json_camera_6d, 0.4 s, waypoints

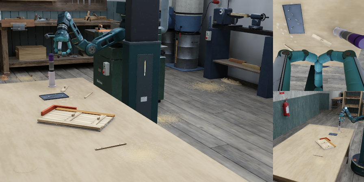R -458 -212 2239, -5 98 20, 2 -20 98, 2, tips 0 -12 130, 7 4 129, -7 4 129. Base. Camera 593, 3 -97 -26
{"arm": {"position": [-0.458, -0.212, 2.239], "rotation": [-0.999, -0.051, 0.013, 0.023, -0.196, 0.980], "gripper": 0.002, "thumb": [0.000, -0.012, 0.130], "index": [0.007, 0.004, 0.129], "middle": [-0.007, 0.004, 0.129]}, "base": [0.000, 0.000, 0.000]}

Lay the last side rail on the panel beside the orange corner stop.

{"arm": {"position": [-0.450, -0.073, 2.291], "rotation": [-0.999, -0.035, -0.001, 0.008, -0.250, 0.968], "gripper": 0.026, "thumb": [0.000, -0.022, 0.136], "index": [0.018, 0.010, 0.137], "middle": [-0.018, 0.011, 0.137]}, "base": [0.000, 0.000, 0.000]}
